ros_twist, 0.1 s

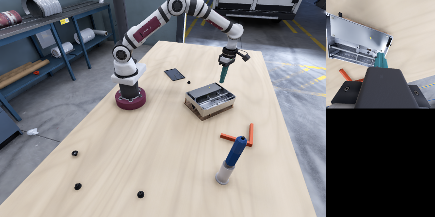R 472 162 126, 0 0 -100, 51 86 0, 0. Camera 400 -648 591, -23 71 -66, 95 30 0

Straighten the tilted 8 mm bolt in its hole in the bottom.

twist: {linear: {x: 0.002, y: 0.002, z: -0.009}, angular: {x: 0.00, y: -0.01, z: 0.04}}
gripper: {position: 0.000}
